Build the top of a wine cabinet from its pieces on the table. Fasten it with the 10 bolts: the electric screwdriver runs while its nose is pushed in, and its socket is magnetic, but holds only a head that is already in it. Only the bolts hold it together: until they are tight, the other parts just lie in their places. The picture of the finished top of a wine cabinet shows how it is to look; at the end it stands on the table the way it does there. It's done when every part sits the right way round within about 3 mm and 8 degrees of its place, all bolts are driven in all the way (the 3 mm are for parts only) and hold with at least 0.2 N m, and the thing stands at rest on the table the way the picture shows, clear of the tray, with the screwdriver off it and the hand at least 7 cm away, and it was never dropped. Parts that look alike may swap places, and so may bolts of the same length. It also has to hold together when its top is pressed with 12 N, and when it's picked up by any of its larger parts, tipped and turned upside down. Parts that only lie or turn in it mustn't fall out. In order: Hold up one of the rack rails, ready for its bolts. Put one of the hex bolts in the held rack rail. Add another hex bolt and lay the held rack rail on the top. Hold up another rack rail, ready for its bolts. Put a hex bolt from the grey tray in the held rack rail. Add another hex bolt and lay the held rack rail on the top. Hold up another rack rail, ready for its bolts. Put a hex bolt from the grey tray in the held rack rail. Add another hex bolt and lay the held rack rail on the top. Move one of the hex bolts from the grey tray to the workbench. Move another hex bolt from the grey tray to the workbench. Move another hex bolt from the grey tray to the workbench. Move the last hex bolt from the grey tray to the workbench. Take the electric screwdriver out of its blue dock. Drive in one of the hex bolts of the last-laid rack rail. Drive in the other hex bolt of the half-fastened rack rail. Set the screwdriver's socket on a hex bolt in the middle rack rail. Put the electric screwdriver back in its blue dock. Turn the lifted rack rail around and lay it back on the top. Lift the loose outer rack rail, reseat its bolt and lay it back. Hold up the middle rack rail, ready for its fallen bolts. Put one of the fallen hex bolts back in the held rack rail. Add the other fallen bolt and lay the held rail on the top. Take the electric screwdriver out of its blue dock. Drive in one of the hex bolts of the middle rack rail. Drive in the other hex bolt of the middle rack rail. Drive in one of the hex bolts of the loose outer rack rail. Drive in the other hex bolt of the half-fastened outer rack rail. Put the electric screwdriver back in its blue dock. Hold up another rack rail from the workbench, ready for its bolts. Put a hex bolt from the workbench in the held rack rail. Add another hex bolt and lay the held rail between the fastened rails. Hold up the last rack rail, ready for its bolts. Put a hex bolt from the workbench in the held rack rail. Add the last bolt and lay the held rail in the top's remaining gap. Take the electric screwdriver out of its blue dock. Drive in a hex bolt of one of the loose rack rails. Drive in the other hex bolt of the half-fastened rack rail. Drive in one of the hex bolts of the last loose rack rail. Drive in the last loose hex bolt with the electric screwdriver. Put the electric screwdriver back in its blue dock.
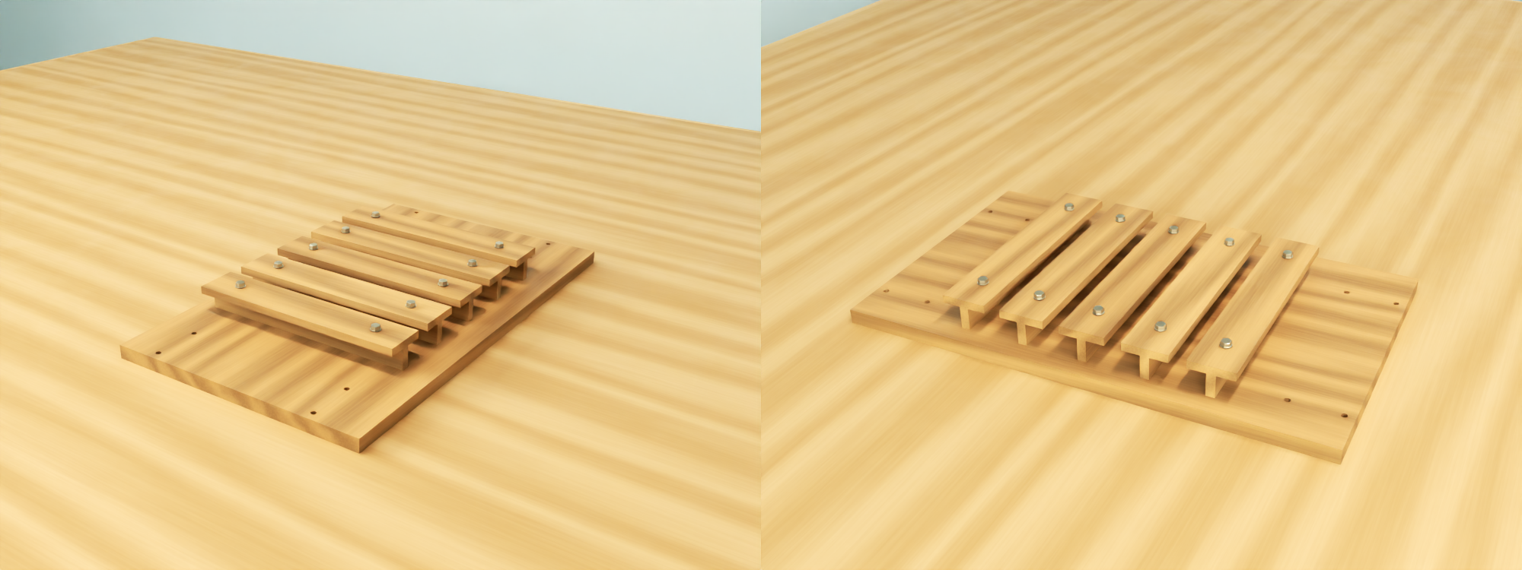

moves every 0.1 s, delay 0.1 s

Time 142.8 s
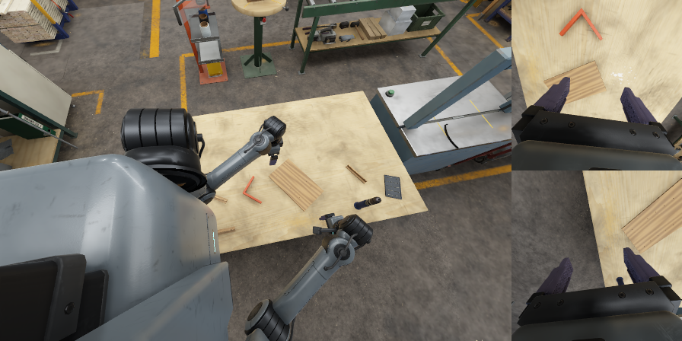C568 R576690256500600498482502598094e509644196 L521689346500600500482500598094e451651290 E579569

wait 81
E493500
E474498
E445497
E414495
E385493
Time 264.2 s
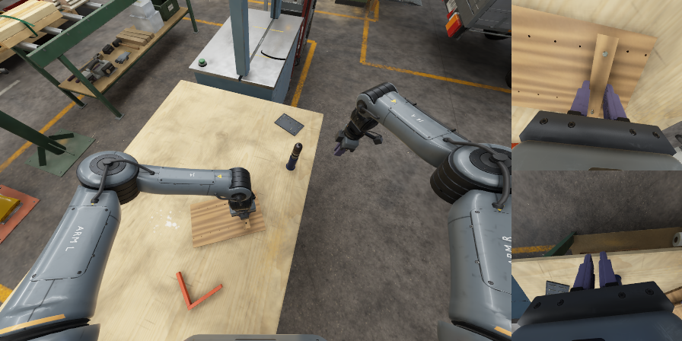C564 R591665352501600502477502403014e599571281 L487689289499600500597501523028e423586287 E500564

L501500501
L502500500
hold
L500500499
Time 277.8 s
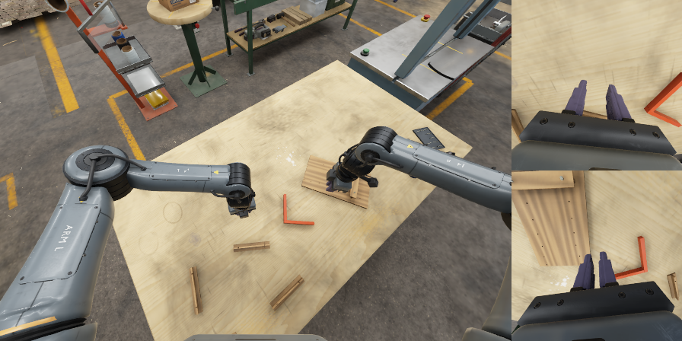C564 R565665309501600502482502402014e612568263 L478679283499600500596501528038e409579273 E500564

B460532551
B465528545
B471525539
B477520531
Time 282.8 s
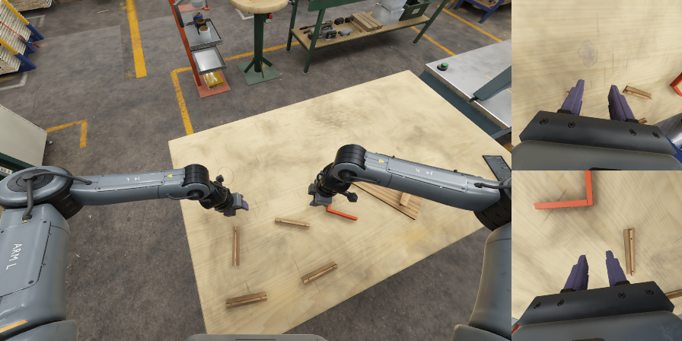C564 R554671298502600503481503402034e616573269 L484674292541591504591459507046e389581272 E500564

R463515475500499500500 L494490505504508476500
R464513476500498500500 L494490505504508476500
R466513477 L494490504504508477500
R470511481500499501500 L494491504504507480500
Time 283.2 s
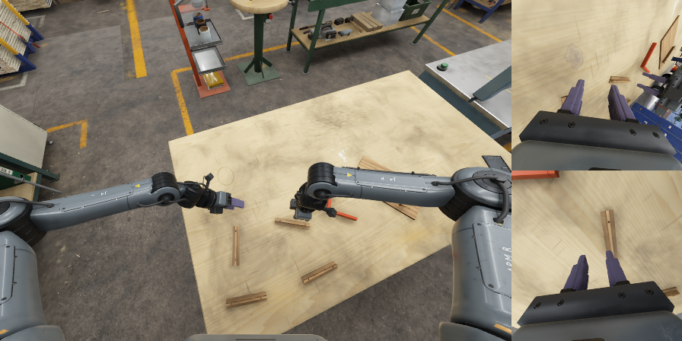C564 R538678287502600503483503402034e605579276 L481670294570571502571430494046e375584258 E500564

R478508486 L495493503503505485500
R487505491500499500500 L497495501502503491500
R495502496 L500498500501501495500
hold
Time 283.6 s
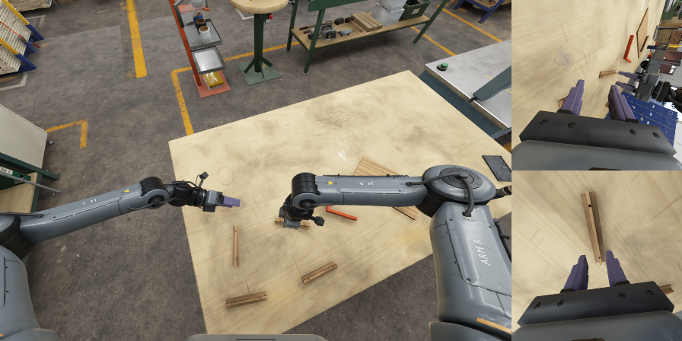C564 R531680282501600503484503401034e599583279 L480667294580559501559420488046e372586254 E500564

hold
L500500500
hold
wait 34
R500503500
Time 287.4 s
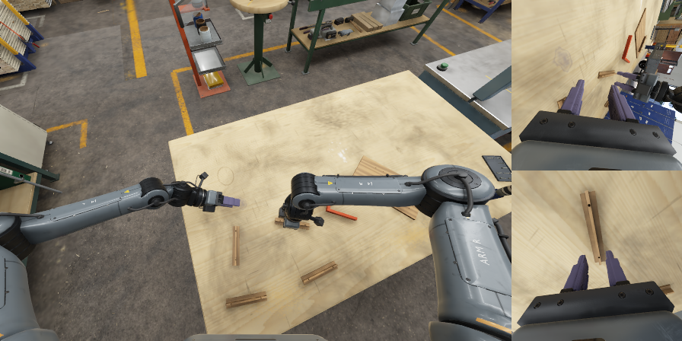C564 R532680283501600503484503401034e599583279 L480668294581559501559420488046e372586254 E500564

R500508500
R499515500
R499523499500501500500e495510500
R500525499
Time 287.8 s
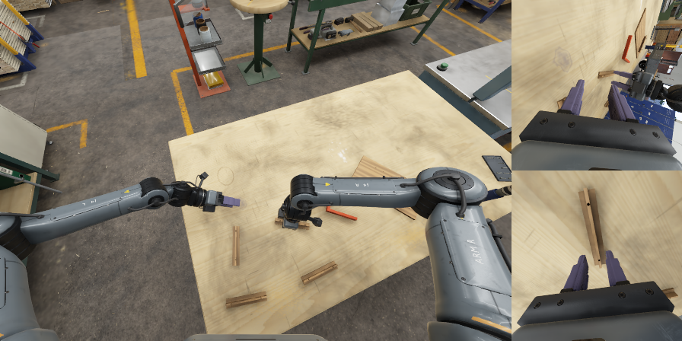C564 R531687282501600503483503401034e598586278 L480668294581559501559420488046e372586254 E500564

R500522500
R500516500
R500509500
R500504500
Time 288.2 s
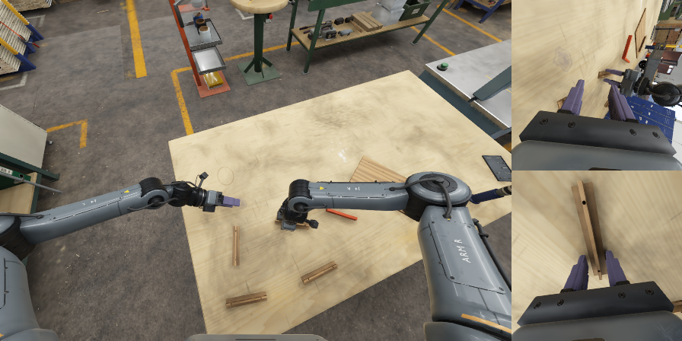C564 R531694282501600503483503401034e597590278 L480667294581559501559420488046e372586254 E500564

hold
R500500500
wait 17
R500500500500500500466
hold
hold
hold
hold
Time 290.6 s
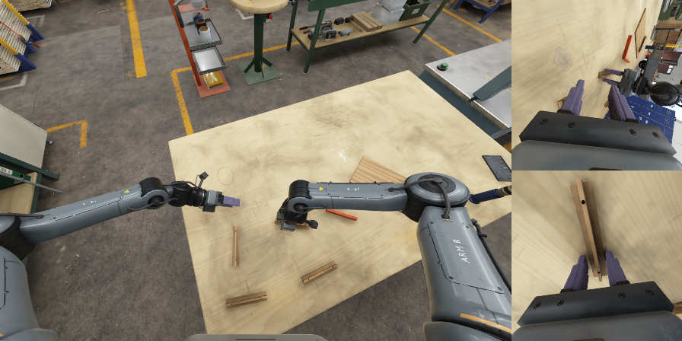C564 R531694282501600503483503401023e597590278 L480667294581559501559420488046e372586254 E500564

hold
hold
hold
hold
hold
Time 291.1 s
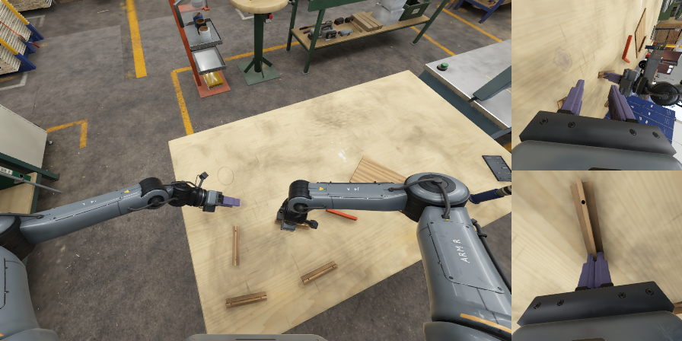C564 R531694282501600503483503401005e597590278 L480667294581559501559420488046e372586254 E500564

hold
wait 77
R500499500 L502499500
R500497500 L506497501503501498500
R501490501 L513494501507502496500
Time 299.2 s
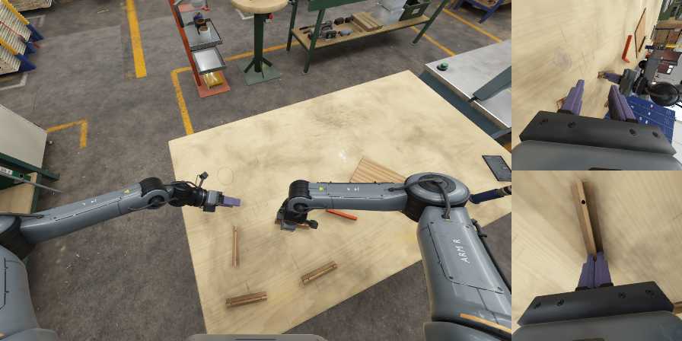C564 R531694282501600503483503401005e597590278 L481667295581558501558420486046e372586254 E500564

R501481501499500502500 L522490500511502493500e503504503
R502472502499500505500 L530486500515503490500
R505464504499501511500 L536483501519504488500
R507460506498502518500e551478471 L539482502520504487500
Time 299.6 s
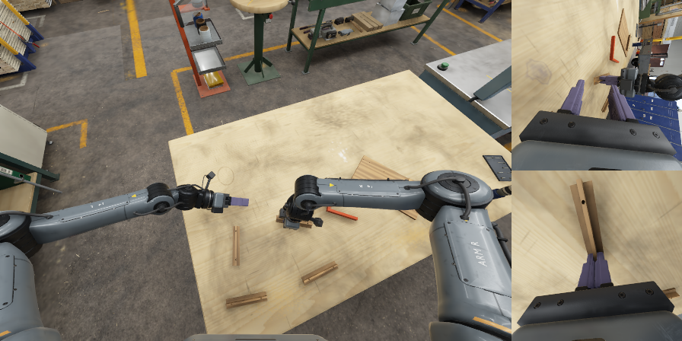C564 R532681283492600502482501402005e606583275 L493661295589546509546418465046e375589255 E500564

R510459509498502525500 L540481500520505486500
R511458511498502529500 L538481499521505486500
R512457511498502531500 L537481499521504487500
R512456512498502532500 L536480499521504487500
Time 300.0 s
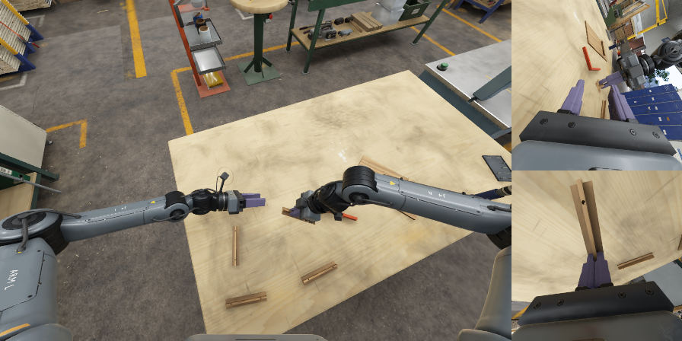C564 R536663287454589500481490402005e631576252 L510653295596523513526426438046e382598259 E500564

R514455513498503532500 L536480499521504486500
R515454514498503532500 L536480498520505486500
R515453513498502532500 L537480497520505487500e530516513
R516455513498502531500 L535481498520504487500
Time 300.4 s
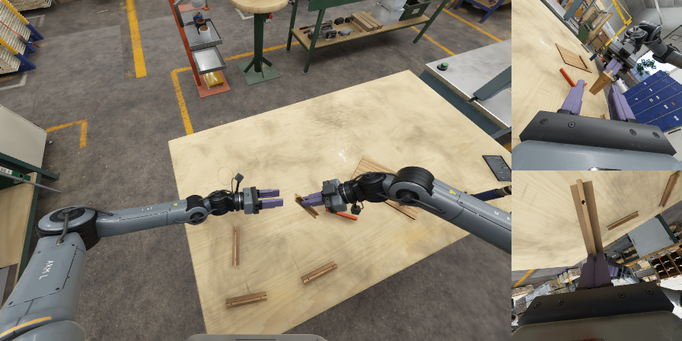C564 R542642293418558500485478404005e641574233 L527644295600499509507447416046e393606264 E500564

R516457512498503530500 L533482498518504488500
R514464509498502525500 L528485498515503490500
R510475507499501518500 L520489498511502493500
R506485505500501512500 L511494499507502496500
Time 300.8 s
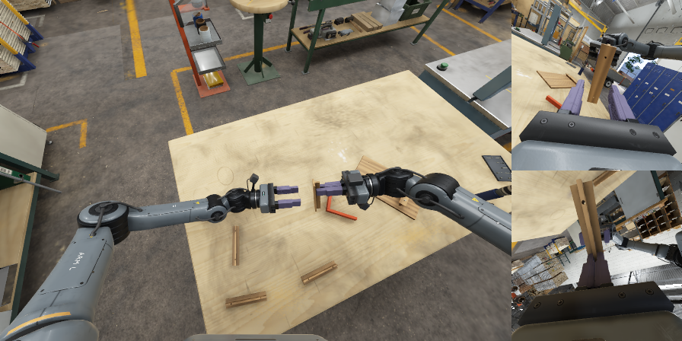C564 R548626297403525501492472404005e643574226 L539637294599483502496468405046e405612268 E500564

R502494502 L504498500503501498500
hold
hold
hold
hold
